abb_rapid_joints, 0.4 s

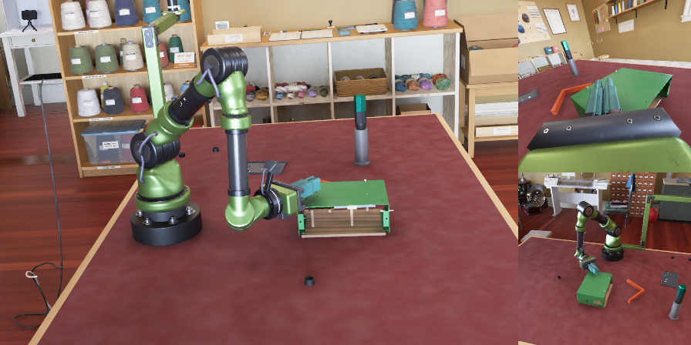R joints 32 44 -10 133 -43 -120 -136, 359 -33 114, 71 71 1, 71 -71 1, 6. Camera 380 -1506 680, -9 94 -34, 99 7 -8
MoveAbsJ [32.4,44.3,-10.3,133.3,-43.5,-119.6,-136.0], vmax, fine, tool0;
g_MoveTo 6.0;

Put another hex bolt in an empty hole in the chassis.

MoveAbsJ [32.3,44.7,-10.3,133.1,-43.4,-119.5,-136.0], vmax, fine, tool0;
g_MoveTo 0.0;
